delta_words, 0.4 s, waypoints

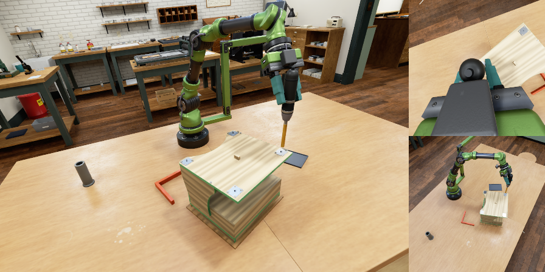R 207 219 545, 12 85 -51, -98 0 -22, 36. Camera 1350, -4 50 86, 100 9 0

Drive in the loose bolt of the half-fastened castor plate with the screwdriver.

R left 1 up 3 away 1 tipaway 0 close 10
